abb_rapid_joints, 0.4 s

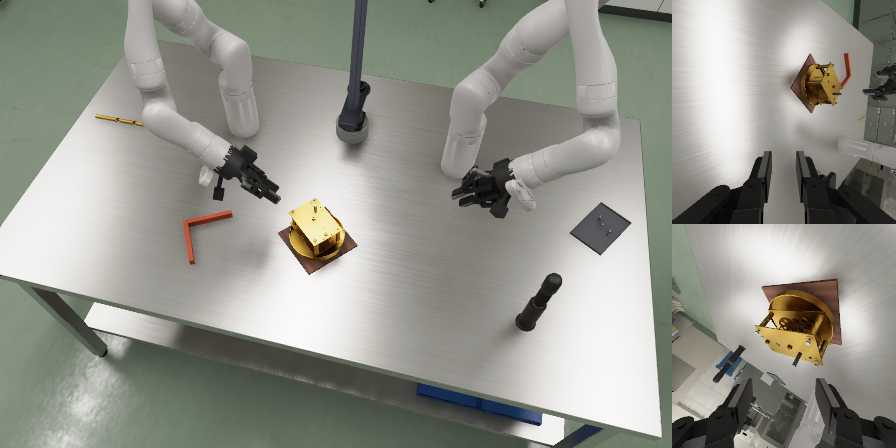R joints -25 32 -30 125 -59 42 -3, 404 -108 179, 2 77 -63, -79 -37 -48, 60. L joints -60 23 -24 119 -28 69 54, 333 348 214, 3 -70 -72, -3 -72 70, 24. Camera 1139 258 1235, -54 -15 -83, -25 97 -1
T_ROB_R: MoveAbsJ [-25.0,32.3,-29.9,124.6,-59.4,42.2,-2.9], vmax, fine, tool0;
T_ROB_R: g_MoveTo 60.5;
T_ROB_L: MoveAbsJ [-60.2,23.4,-24.2,118.7,-28.4,69.1,53.7], vmax, fine, tool0;
T_ROB_L: g_MoveTo 24.0;

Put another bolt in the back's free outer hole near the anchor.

T_ROB_L: MoveAbsJ [-61.3,21.4,-16.9,115.6,-22.6,72.2,41.2], vmax, fine, tool0;
